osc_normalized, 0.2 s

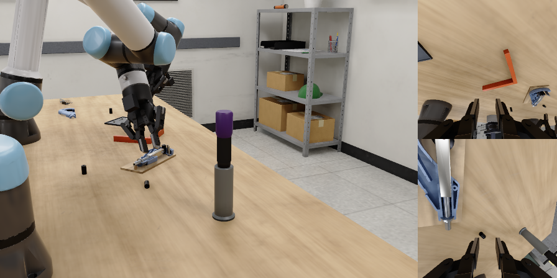R 395 -63 851, 5 -58 -81, 71 -55 44, 28. L 490 334 896, -49 -29 -82, 50 -87 1, 28. Camera 148 -1066 1163, 37 89 -29, 92 -38 0

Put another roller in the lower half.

[-0.028, -0.075, -0.017, -0.069, 0.175, 0.114, 0.34, 0.000, 0.000, 0.000, 0.000, 0.000, 0.000, 0.34]
